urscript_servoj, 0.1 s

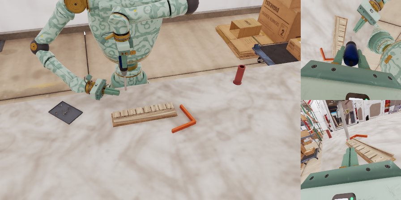R joints 10 50 -46 105 -27 32 -138, 387 -111 846, 42 91 -6, 91 -42 0, 2. L joints 111 1 -96 92 135 -101 31, 406 -68 1036, 0 0 -100, -100 -1 0, 37. Torso joints 318. Base. Camera 1365 -165 1711, -71 16 -69, 22 98 0
servoj([0.1669, 0.8676, -0.7989, 1.8250, -0.4725, 0.5520, -2.4007]) # right
rq_move(251) # right
servoj([1.9460, 0.0201, -1.6777, 1.6006, 2.3550, -1.7646, 0.5364]) # left
rq_move(169) # left
set_torso([0.318])
set_base([0.000, 0.000, 0.0000])

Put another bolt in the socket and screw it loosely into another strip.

servoj([0.2251, 0.8035, -0.8482, 1.8115, -0.4948, 0.4919, -2.3547]) # right
rq_move(250) # right
servoj([1.9473, 0.0212, -1.6755, 1.6021, 2.3548, -1.7640, 0.5360]) # left
rq_move(192) # left
set_base([0.000, 0.000, 0.0001])
